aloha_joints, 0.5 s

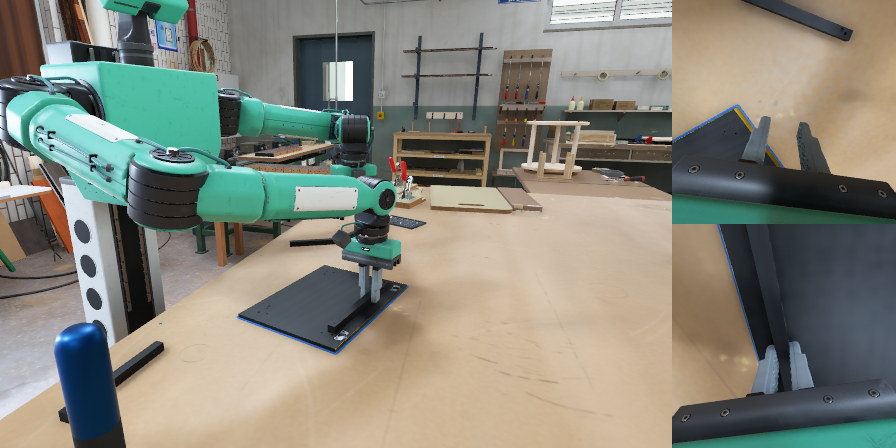R joints 76 10 -91 73 -103 83 -20, 641 22 22, 1 0 -100, -99 10 -1, 14. L joints 77 56 -81 119 83 -92 18, 498 252 133, 0 0 -100, 71 71 0, 32. Torso joints 579. Base. Camera 912 -688 391, -43 86 -28, 90 44 0
[1.352, 0.974, -1.408, 2.083, 1.449, -1.614, 0.311, 0.29, 1.328, 0.174, -1.586, 1.271, -1.792, 1.441, -0.355, 0.13, 0.579, 0.000, 0.000, 0.000]

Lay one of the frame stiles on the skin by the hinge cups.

[1.352, 0.973, -1.409, 2.081, 1.450, -1.614, 0.310, 0.29, 1.325, 0.169, -1.588, 1.263, -1.793, 1.441, -0.365, 0.00, 0.579, 0.000, 0.000, 0.000]
